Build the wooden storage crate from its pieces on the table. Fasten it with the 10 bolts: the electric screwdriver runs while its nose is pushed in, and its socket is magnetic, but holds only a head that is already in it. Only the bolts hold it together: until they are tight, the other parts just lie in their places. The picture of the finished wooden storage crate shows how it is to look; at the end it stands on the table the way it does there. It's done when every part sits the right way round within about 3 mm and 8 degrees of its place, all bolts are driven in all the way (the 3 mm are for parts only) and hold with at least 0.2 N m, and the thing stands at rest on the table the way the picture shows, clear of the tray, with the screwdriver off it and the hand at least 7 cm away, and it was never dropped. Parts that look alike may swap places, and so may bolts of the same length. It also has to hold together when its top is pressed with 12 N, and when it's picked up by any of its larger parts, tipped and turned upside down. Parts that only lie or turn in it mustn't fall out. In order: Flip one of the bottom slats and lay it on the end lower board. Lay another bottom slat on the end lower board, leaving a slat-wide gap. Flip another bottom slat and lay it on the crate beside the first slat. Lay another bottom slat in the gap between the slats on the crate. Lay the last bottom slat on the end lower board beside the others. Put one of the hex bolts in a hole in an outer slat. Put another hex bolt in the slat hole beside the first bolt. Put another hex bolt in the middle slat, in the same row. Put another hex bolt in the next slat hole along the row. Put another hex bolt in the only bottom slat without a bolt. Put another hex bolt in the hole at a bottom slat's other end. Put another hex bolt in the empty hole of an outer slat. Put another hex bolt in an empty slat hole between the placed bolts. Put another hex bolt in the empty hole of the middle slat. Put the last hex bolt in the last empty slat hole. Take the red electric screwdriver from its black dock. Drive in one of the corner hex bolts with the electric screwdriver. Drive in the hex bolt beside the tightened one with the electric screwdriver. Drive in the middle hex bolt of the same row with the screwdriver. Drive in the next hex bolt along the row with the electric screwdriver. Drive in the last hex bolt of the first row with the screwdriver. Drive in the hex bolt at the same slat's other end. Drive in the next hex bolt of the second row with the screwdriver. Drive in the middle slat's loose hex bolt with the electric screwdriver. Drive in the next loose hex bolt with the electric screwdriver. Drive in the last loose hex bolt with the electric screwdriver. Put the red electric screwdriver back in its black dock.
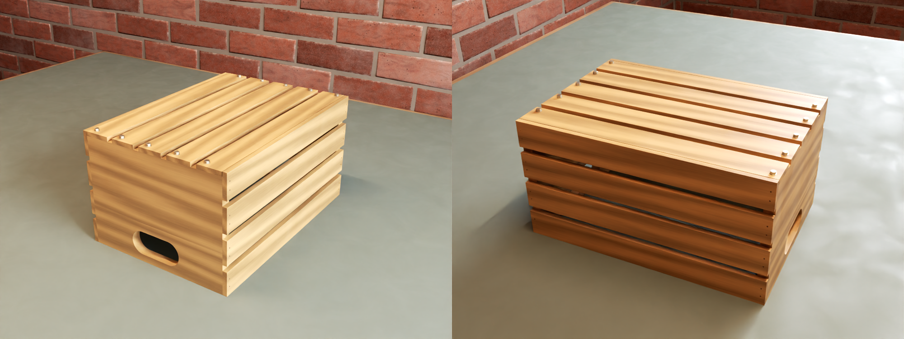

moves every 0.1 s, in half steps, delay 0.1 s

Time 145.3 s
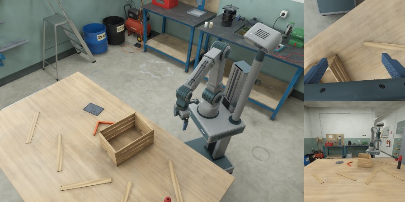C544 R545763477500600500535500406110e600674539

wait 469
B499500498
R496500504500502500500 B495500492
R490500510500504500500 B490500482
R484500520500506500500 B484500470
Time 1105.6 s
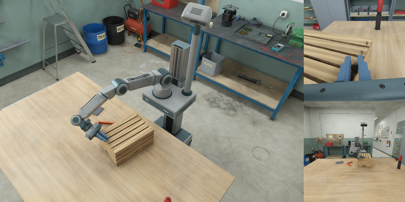C544 R432800471585530458455500410013e447751546

hold
hold
hold
hold
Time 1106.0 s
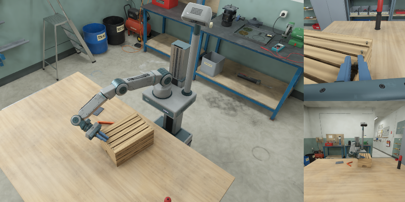C544 R432800471585530458455500410013e447751546

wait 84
R493490504
R485476510
R474468533500498511500
R468472560498494526500
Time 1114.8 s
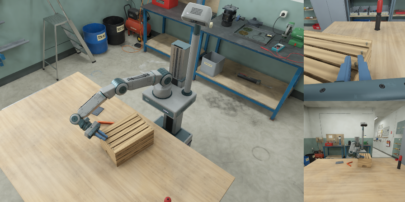C544 R429796473585532458456499410013e446749547

R463478586497492535500
R462486599497490541500e517406532
R461490606499486545500
R462490607499484548500
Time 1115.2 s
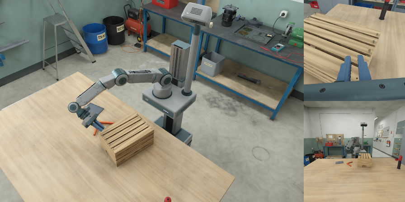C544 R421793492576554462464486408013e449731554

R461494612502482548500
R458500615503482547503
R460504613504480545500
R458504612504478545495
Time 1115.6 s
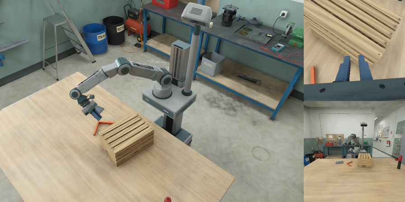C544 R413793514559576471482477404016e454715562

R458510609507476545500
R458522609508476544500
R457540605508478541500
R458552600508478538500
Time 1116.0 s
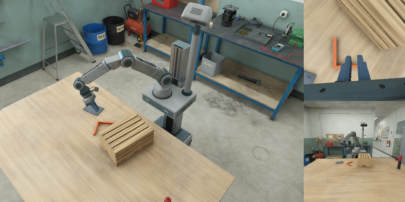C544 R403798539534592483506479402011e459706568

R460566589510480534500
R463576580509480531500
R466586578509482528500
R468588575511484527500
